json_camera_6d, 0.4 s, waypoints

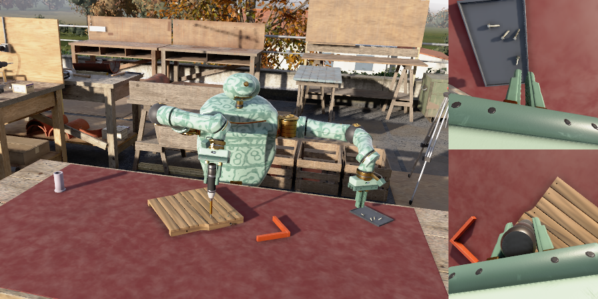R -47 118 1572, -12 99 -4, -97 -11 21, 32. L 562 227 1752, -5 95 32, -96 4 -29, 9. Base. Camera 826, 3 -94 -33
{"right": {"position": [-0.047, 0.118, 1.572], "rotation": [-0.207, -0.064, -0.976, -0.970, -0.113, 0.213], "gripper": 0.032}, "left": {"position": [0.562, 0.227, 1.752], "rotation": [0.284, 0.317, -0.905, -0.957, 0.041, -0.286], "gripper": 0.009}, "base": [0.000, 0.000, 0.000]}

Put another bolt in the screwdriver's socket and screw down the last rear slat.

{"right": {"position": [-0.047, 0.116, 1.572], "rotation": [-0.207, -0.064, -0.976, -0.970, -0.113, 0.213], "gripper": 0.000}, "left": {"position": [0.576, 0.244, 1.758], "rotation": [0.312, 0.323, -0.893, -0.949, 0.073, -0.306], "gripper": 0.010}, "base": [0.000, 0.000, 0.000]}
